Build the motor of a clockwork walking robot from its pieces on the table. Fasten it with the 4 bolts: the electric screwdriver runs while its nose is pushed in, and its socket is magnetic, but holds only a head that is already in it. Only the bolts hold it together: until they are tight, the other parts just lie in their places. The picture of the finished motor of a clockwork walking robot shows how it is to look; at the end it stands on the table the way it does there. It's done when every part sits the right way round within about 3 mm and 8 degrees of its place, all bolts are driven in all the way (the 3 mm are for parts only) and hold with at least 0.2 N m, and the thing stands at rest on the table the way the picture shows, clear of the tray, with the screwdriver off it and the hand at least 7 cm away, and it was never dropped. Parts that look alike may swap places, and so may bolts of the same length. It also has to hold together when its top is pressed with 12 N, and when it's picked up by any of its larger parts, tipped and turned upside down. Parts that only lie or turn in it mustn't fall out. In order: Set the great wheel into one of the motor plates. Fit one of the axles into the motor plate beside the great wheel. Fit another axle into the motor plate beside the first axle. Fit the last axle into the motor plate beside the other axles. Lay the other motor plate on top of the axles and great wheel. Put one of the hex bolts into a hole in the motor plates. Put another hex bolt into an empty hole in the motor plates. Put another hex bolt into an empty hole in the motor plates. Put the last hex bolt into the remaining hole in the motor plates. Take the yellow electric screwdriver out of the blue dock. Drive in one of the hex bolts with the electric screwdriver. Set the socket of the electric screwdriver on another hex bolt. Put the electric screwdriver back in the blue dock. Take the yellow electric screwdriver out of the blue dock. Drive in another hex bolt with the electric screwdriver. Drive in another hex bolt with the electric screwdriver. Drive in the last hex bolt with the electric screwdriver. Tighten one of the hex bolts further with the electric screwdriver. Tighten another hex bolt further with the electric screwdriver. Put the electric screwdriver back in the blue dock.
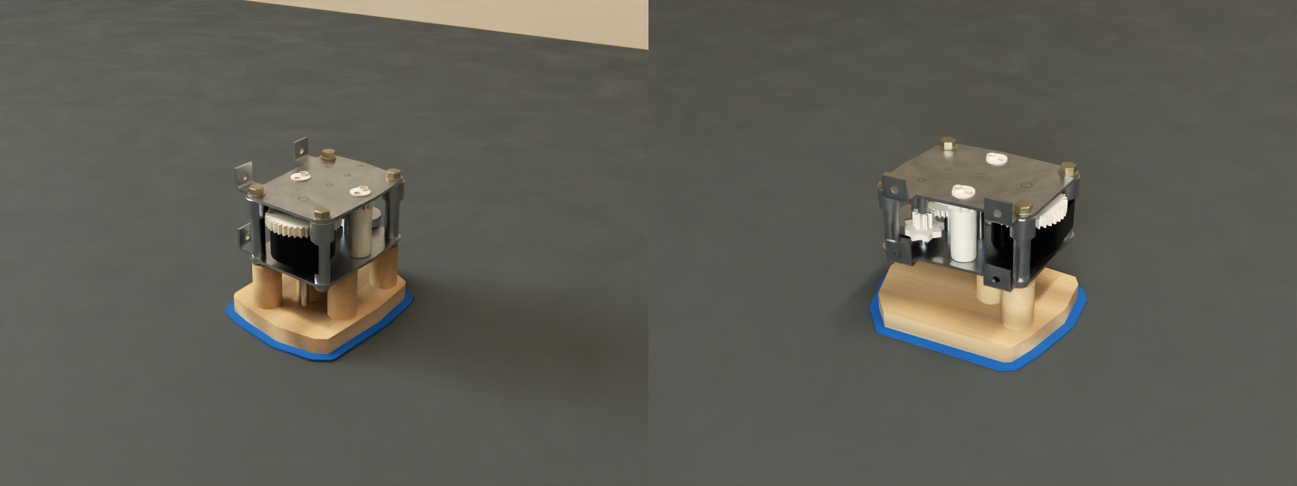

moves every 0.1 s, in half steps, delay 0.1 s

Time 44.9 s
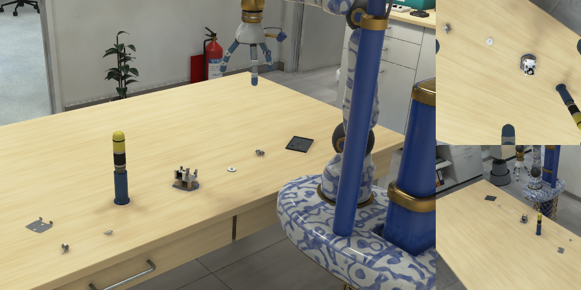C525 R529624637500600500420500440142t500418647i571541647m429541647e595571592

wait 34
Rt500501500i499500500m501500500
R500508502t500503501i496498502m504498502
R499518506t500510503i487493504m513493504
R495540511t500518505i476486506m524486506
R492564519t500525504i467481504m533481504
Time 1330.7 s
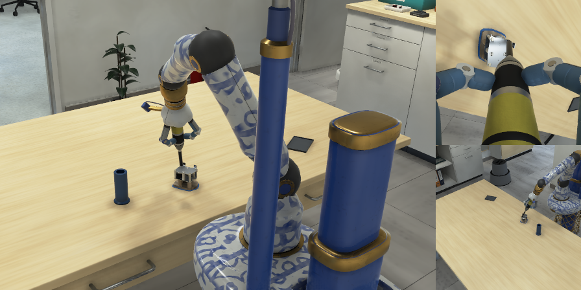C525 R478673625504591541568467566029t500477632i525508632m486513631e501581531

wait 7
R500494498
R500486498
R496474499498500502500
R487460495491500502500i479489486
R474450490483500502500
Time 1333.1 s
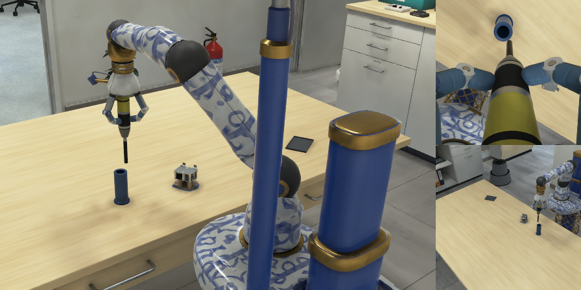C525 R440654608500600501569500573029t500477632i525508632m486513631e488590542

hold
hold
hold
hold
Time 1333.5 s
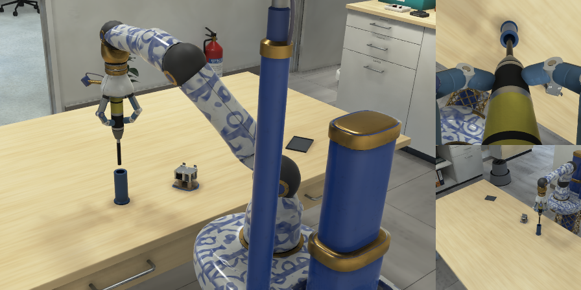C525 R437654607499600500569500573029t500477632i525508632m486513631e487591542

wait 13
Rm518488484
hold
hold
hold
hold
hold
hold
hold
hold
R500498500
R500504500
R502512500
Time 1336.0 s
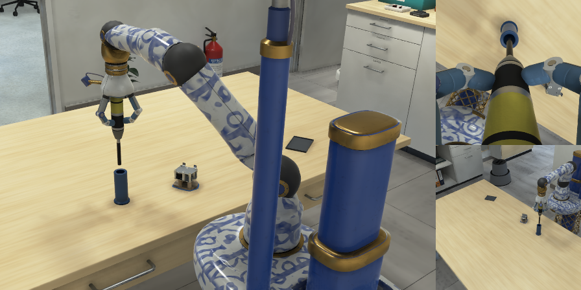C525 R437655607499600500569501573029t500477632i525508632m486513631e487591542

R502526500
R502544498500500498500
R502558498
R502562500
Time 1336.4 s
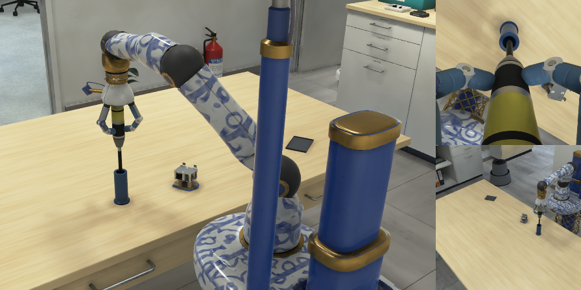C525 R437663607500600500569500573029t500477632i525508632m486513631e486592542

R502562500
R500560500e482516496
R500546500
R502530498
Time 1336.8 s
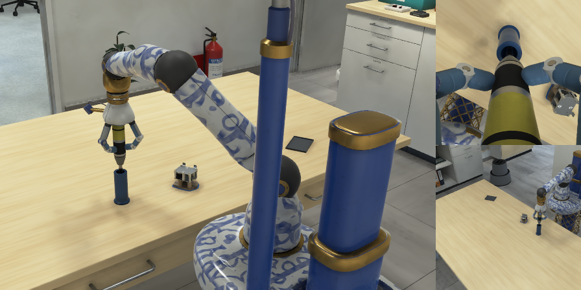C525 R438677607500600500569500573029t500477632i525508632m486513631e482595541

R502514498
hold
hold
hold
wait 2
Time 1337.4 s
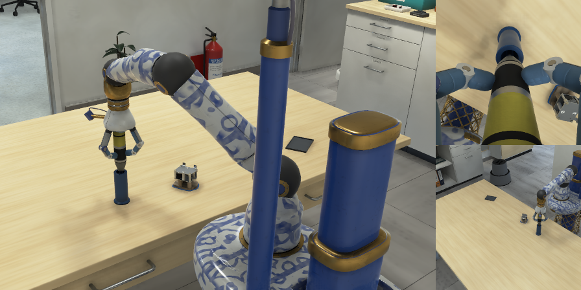C525 R438680607500600500569500573029t500477632i525508632m486513631e481596541

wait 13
R498500500
R498504502
R498510502
R498512500
R500512498
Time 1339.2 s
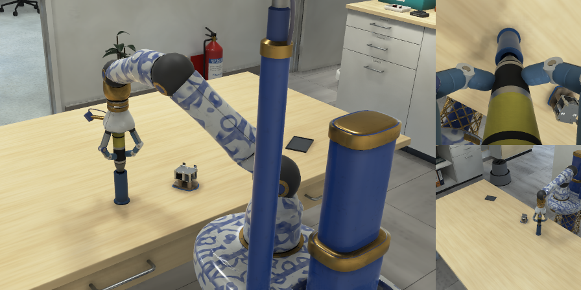C525 R437681607500600500569500573029t500477632i525508632m486513631e481597541

R500508500i478490487
R500504500
hold
hold
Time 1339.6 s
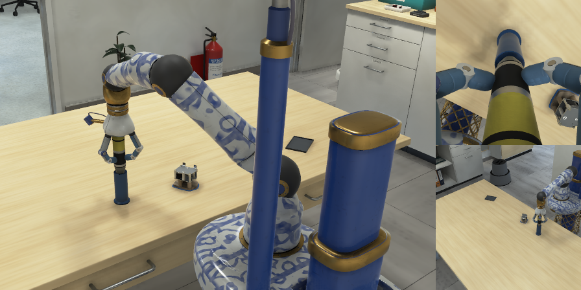C525 R437684607500600500569500573029t500477632i525508632m486513631e480597542

hold
hold
hold
hold
hold
hold
hold
Ri479489486
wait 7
R500500500t500512492i483492490m514490489
Rt500504498i494497498m505496497
Rt500499500i500500501m500500501
Rt500499500i501500500m499501500
